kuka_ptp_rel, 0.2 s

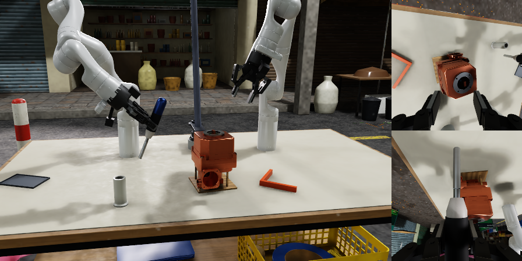R joints -46 39 -45 95 -24 64 -72, 506 -242 257, 0 74 -67, -100 0 0, 32. L joints 6 20 -17 82 -17 71 -17, 483 73 339, 0 -40 -92, 0 -92 40, 50. Camera 1592 -266 513, -96 15 -25, 16 99 0

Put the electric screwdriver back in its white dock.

R: PTP_REL {A1 -4.03, A2 8.48, A3 0.50, A4 -6.12, A5 -0.99, A6 6.20, A7 5.59}
R: GRIP(0.1)
L: PTP_REL {A1 -2.74, A2 -1.15, A3 1.64, A4 1.92, A5 2.45, A6 1.43, A7 3.14}
